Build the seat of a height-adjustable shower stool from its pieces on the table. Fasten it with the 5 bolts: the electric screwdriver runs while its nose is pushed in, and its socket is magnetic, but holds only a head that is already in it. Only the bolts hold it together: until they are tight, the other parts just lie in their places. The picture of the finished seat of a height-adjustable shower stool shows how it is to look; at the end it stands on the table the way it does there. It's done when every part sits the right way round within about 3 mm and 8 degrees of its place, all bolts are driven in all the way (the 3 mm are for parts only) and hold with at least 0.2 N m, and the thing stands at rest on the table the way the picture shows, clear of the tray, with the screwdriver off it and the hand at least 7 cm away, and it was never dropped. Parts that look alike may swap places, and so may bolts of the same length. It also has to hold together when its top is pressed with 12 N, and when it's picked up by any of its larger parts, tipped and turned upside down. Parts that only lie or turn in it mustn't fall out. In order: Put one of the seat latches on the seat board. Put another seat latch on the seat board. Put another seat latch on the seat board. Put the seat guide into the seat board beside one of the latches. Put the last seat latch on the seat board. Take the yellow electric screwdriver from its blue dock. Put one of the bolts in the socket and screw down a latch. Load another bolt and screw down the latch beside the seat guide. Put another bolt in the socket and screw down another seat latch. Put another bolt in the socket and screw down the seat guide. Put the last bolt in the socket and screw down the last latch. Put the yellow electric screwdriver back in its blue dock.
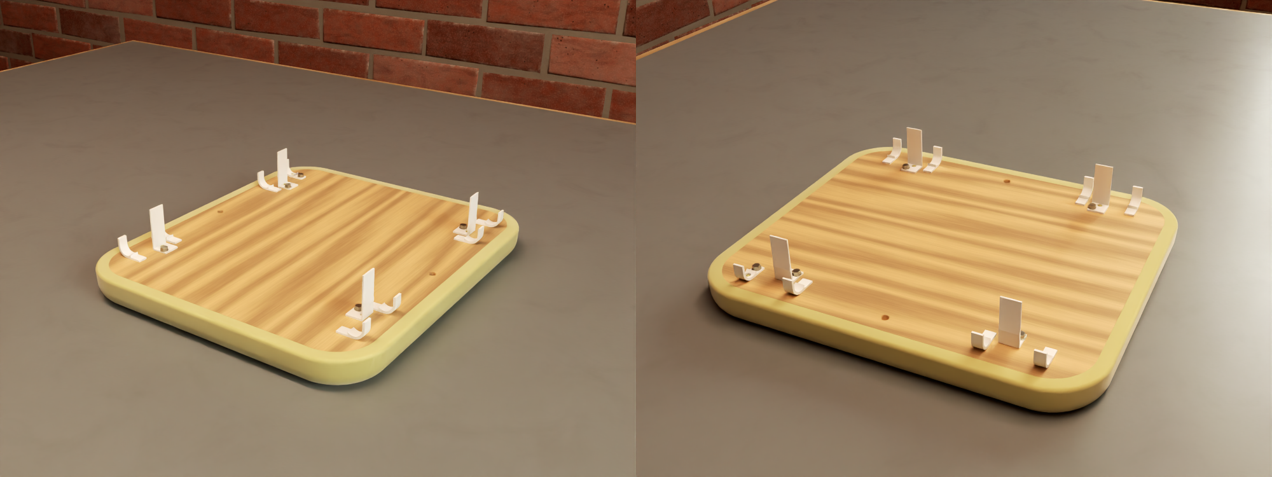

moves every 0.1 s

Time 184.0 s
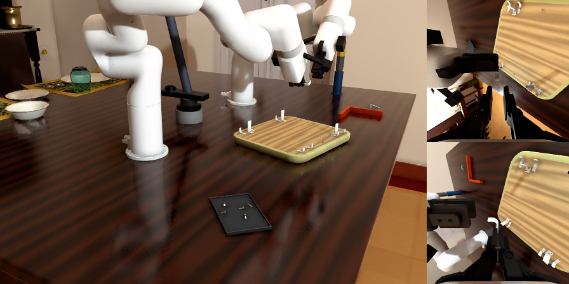C521 R565563554533571562466570437001e456487477 L580557558466571438533571563019e595527700

hold
hold
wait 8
L500502499
L499504497
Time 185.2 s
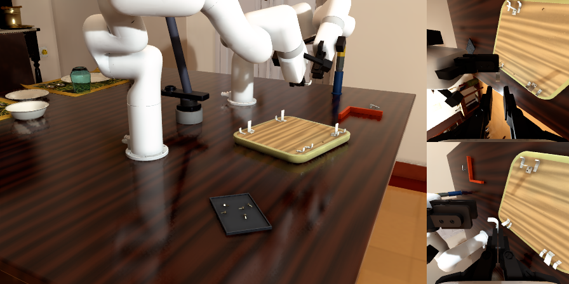C521 R565563554533571562466570437001e456487477 L580557558466571438533571563019e595527700

L497507494
L495509492
L495511491
L496509493
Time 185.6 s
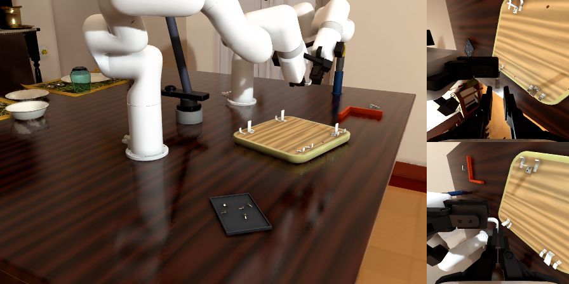C521 R565563554533571562466570437001e456487477 L578561554466571438533570563019e596527697

L497506494
L498504496
L498502498
hold
